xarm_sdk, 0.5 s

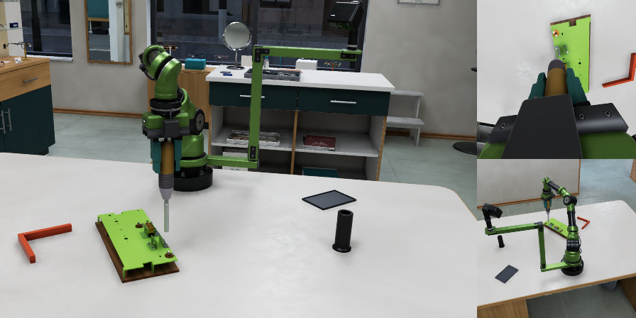R 514 62 236, 0 0 -100, 53 -85 0, 35. Camera 1586 345 612, -95 -10 -31, -12 99 4
arm.set_servo_cartesian([514.1, 62.2, 235.7, -179.8, -0.1, 32.1])
arm.set_gripper_position(317)

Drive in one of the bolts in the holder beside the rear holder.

arm.set_servo_cartesian([512.9, 60.7, 233.2, -179.9, -0.1, 32.0])
arm.set_gripper_position(0)
